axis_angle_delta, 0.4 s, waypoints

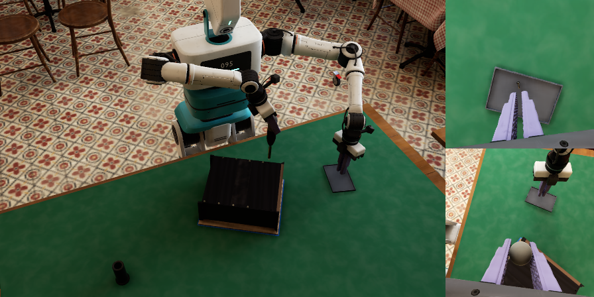R 398 86 1066, 0 41 -91, 100 1 0, 33. L 482 372 802, 1 -3 -100, 99 16 0, 9. Base. Camera 1446 -502 2160, -66 24 -71, 36 93 -2

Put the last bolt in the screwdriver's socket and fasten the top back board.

right position: 0.0 -0.1 -0.5; gripper: 0.1
left position: -0.1 0.2 -0.4; gripper: 1.0
base: 0.0 0.0 0.0
